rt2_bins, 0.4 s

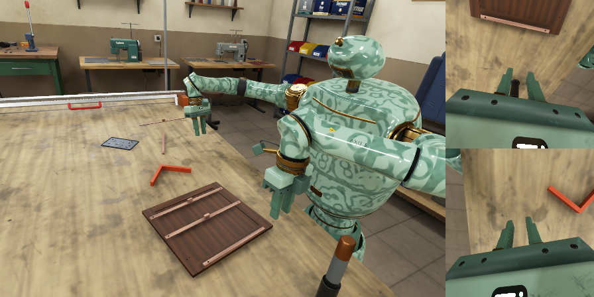R 473 -418 134, -8 26 -96, 96 29 0, 26. L 524 195 197, 0 -1 -100, -98 -18 0, 30. Base. Camera 898 559 598, -43 -78 -45, -89 45 8

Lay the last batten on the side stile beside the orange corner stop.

0 140 71 98 91 123 54 195 125 132 131 128 128 126 186 128 128 128
